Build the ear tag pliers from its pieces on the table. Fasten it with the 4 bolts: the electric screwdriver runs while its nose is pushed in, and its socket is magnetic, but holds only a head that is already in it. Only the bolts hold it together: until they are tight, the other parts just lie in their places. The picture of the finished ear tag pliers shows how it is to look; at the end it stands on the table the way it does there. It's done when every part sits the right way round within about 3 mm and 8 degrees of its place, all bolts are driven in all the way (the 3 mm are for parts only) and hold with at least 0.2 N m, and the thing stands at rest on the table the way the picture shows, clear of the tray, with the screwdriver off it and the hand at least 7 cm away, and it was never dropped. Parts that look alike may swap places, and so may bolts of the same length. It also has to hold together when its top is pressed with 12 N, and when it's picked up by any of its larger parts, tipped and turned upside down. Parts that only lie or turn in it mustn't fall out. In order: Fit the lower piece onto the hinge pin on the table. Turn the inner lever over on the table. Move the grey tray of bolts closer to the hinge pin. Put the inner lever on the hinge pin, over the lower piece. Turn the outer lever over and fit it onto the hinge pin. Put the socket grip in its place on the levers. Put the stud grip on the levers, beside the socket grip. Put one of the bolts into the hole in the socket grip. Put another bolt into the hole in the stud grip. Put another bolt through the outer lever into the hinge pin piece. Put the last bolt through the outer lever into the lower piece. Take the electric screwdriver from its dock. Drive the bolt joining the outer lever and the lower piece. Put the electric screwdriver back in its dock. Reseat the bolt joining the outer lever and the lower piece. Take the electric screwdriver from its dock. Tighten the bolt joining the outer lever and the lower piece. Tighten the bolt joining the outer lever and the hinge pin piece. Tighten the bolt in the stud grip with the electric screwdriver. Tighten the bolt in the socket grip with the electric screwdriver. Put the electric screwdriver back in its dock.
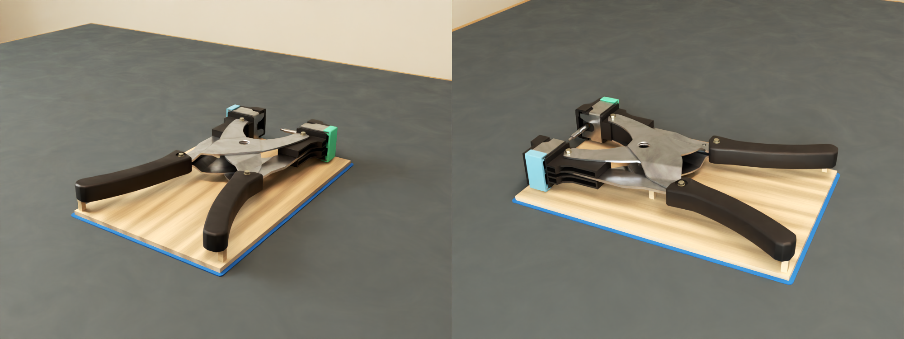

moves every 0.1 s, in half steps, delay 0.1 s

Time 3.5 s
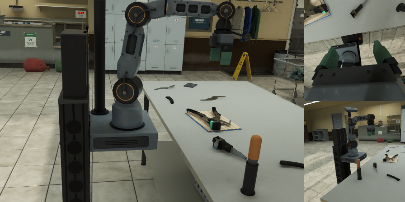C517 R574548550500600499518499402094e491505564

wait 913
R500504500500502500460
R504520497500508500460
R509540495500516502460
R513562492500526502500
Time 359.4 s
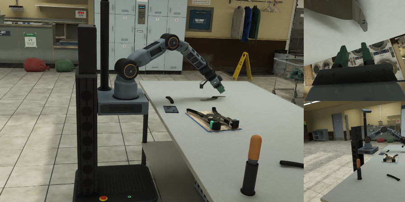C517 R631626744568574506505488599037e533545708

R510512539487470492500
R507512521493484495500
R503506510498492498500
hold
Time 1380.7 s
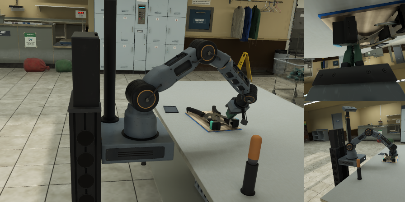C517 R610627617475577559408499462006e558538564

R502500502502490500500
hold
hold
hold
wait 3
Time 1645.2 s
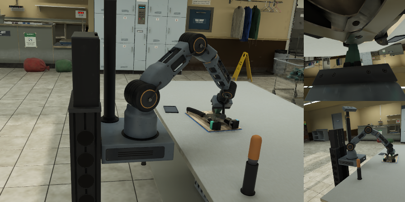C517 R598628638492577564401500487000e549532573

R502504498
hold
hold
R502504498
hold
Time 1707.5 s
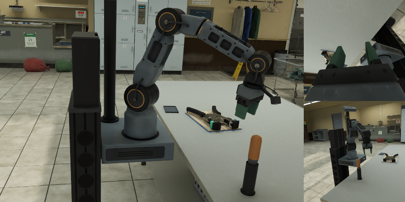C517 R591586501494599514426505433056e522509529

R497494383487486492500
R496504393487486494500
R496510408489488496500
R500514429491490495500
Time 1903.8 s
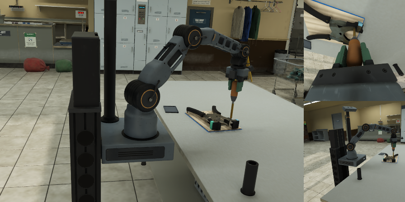C517 R612592614500600500570500428034e542525570

hold
R500498498
hold
hold
hold
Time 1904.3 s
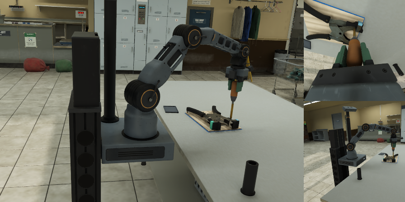C517 R612592614500600500570500428034e542524569

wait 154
R500500500
hold
R500502500
hold
R500502500
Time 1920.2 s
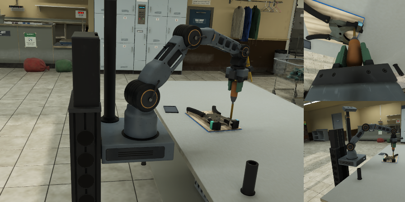C517 R612592614500600500570500428034e542524569

hold
R500502500
hold
hold
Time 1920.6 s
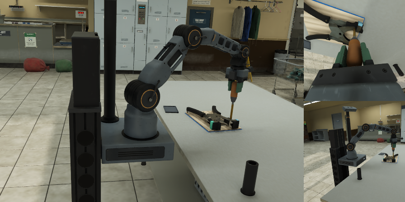C517 R612593614500600500570500428034e542525569

hold
hold
hold
hold
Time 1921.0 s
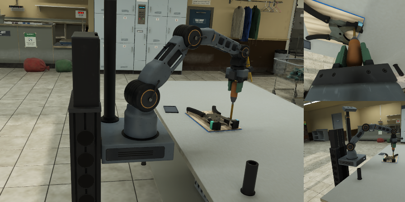C517 R612593614500600500570500428034e542525569

hold
hold
hold
hold
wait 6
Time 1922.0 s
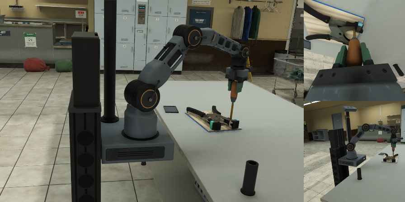C517 R612593614500600500570500428034e542525569

hold
hold
hold
hold
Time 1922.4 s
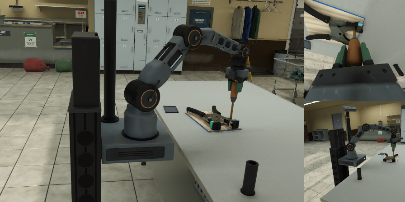C517 R612593614500600500570500428034e542525569

hold
hold
hold
hold
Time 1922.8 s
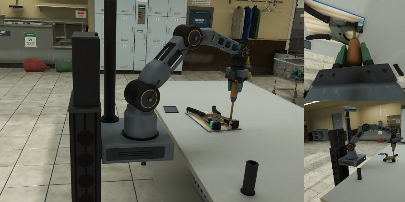C517 R612593614500600500570500428034e542525569

hold
hold
hold
hold
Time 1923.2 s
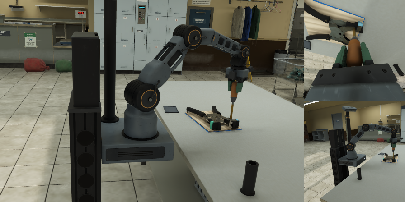C517 R612593614500600500570500428034e542525569

hold
hold
hold
hold
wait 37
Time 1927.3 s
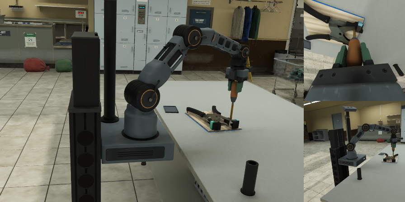C517 R612593614500600500570500428034e542525569

hold
hold
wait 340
R498500498
hold
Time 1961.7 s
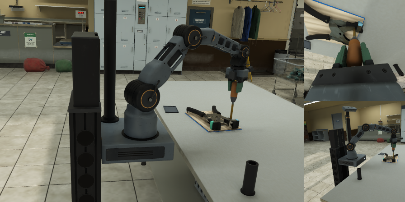C517 R612593614500600500570500428034e542525569

hold
R500500500
hold
hold
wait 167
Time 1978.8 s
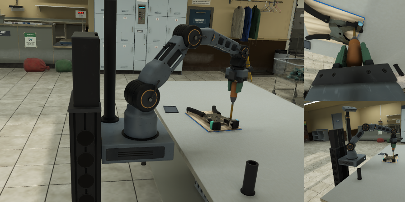C517 R612593613500600500570500428034e542524569

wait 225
R500502500
R500506500
R500508500
R500510500
hold
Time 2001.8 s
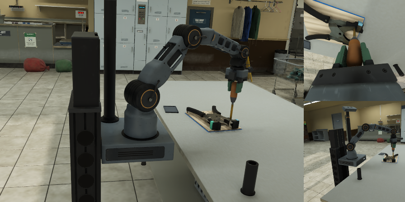C517 R612593613501600500570500428034e542524569

R500508500
R500508500
R500510500
hold
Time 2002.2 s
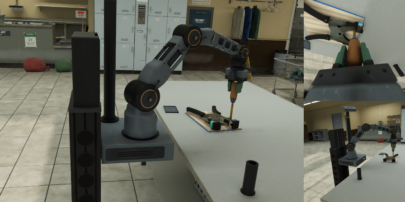C517 R612594613501600500570500428034e542524569

R500510500
hold
R500510500
hold
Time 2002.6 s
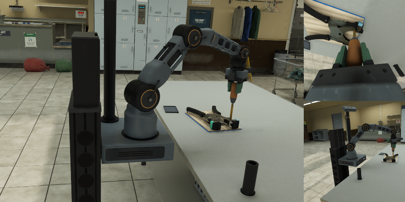C517 R612594613501600500570500428034e542524569

R500510500
R500510500
hold
R500510500
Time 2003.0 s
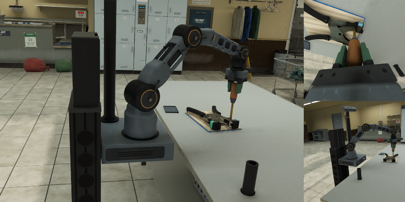C517 R612594613501600500570500428034e542524569

R500512500
hold
hold
hold
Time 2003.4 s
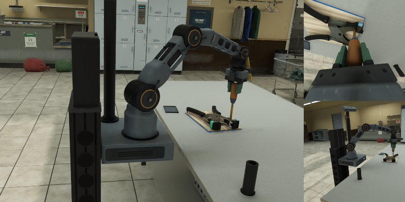C517 R612594613501600500570500428034e542525569

hold
hold
hold
hold
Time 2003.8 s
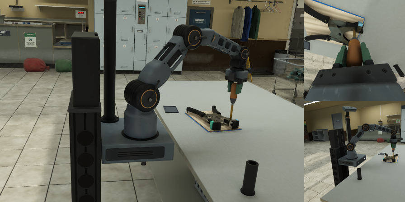C517 R612594613501600500570500428034e542525570

hold
hold
R500508500
hold
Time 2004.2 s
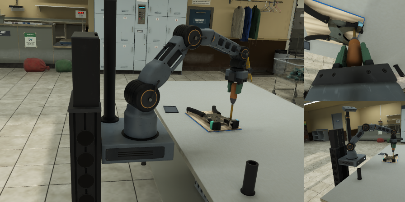C517 R612595613501600500570500428034e542525570

hold
R500510500
hold
hold
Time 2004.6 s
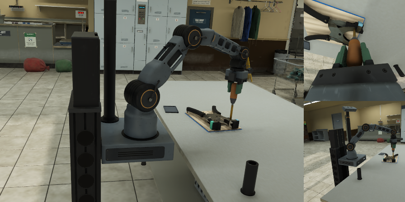C517 R612595613501600500570500428034e542525570

R500510500
hold
R500510500
R500510500
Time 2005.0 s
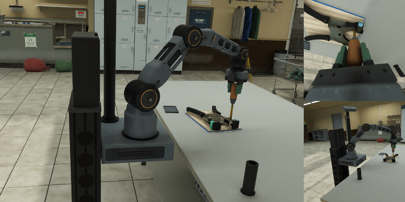C517 R612595613501600500570500428034e542525570

hold
R500512500
hold
R500510500
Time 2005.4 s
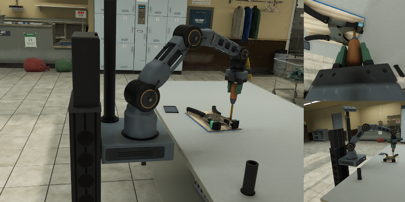C517 R612595613501600500570500428034e542525570

hold
hold
R500510500
hold
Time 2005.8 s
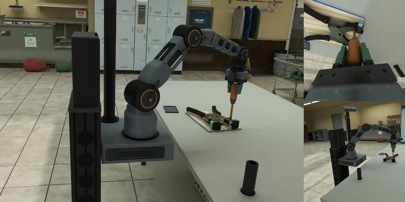C517 R612595613501600500570500428034e542525570

hold
hold
R500510500
hold
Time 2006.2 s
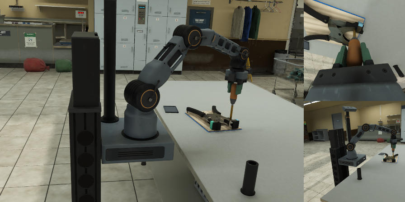C517 R612595613501600500570500429034e542525570

hold
hold
hold
hold
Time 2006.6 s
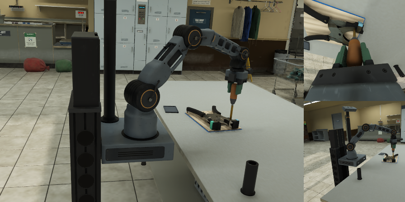C517 R612595613501600500570500428034e542525570

hold
hold
hold
hold
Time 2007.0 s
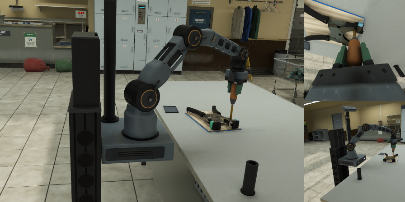C517 R612595613501600500570500428034e542525570

hold
hold
hold
hold
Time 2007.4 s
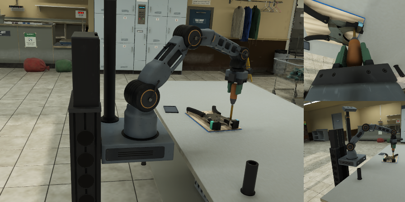C517 R612595613501600500570500428034e542525570

hold
hold
hold
hold
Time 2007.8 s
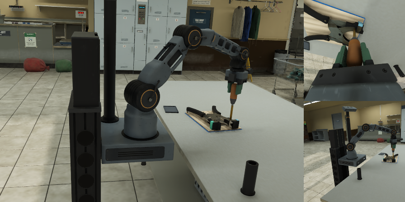C517 R612595613501600500570500428034e542525570

hold
hold
hold
hold
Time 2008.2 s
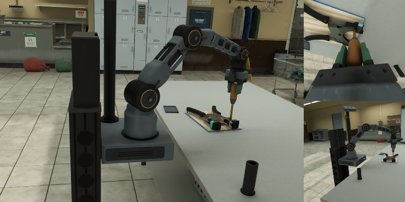C517 R612595613501600500570500428034e542525570

hold
hold
hold
hold
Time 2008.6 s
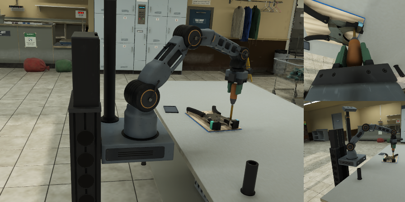C517 R612595613501600500570500428034e542525570

hold
hold
hold
hold
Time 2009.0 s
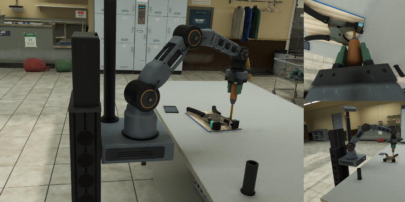C517 R612595613501600500570500428034e542525570

hold
hold
hold
hold
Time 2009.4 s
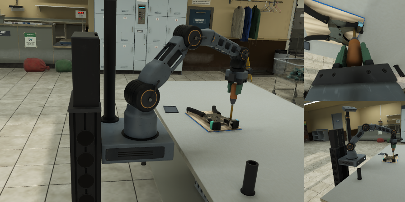C517 R612595613501600500570500428034e542525570

hold
hold
hold
hold
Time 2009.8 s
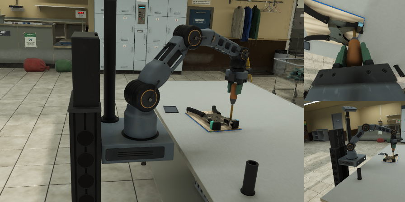C517 R612595613501600500570500428034e542525570

hold
hold
hold
hold
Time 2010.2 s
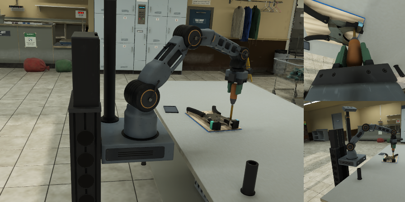C517 R612595613501600500570500428034e542525570

hold
hold
hold
hold
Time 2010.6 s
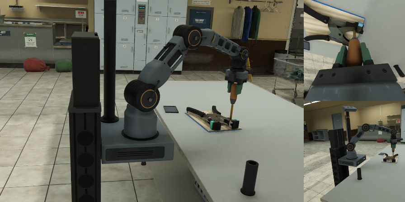C517 R612595613501600500570500428034e542525570

hold
hold
hold
hold
